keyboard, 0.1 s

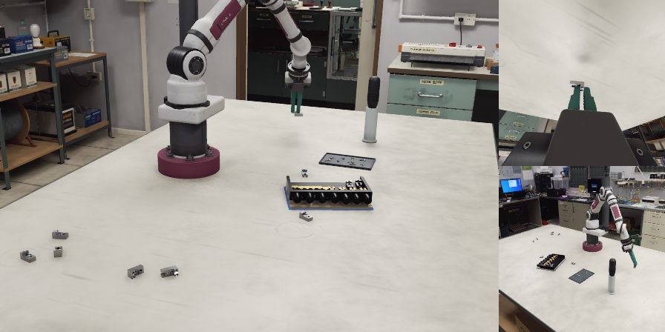R 161 452 1880, 1 91 41, -100 0 2, 6. Camera 532, 0 33 94, 100 -1 0

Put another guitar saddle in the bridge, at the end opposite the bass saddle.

> d12 r2 s18 e3 x6
